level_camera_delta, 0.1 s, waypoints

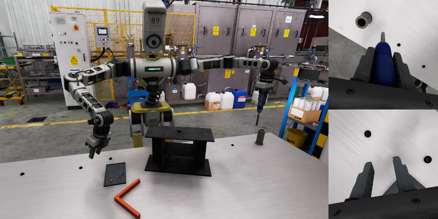R -329 485 713, -36 92 12, 42 4 91, 32. L 549 289 928, 0 100 -1, -82 0 -57, 30. Base. Camera 570, 0 34 94, 100 -1 0

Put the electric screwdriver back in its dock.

R463523502505473514500 L534508519500499499470 B500500500
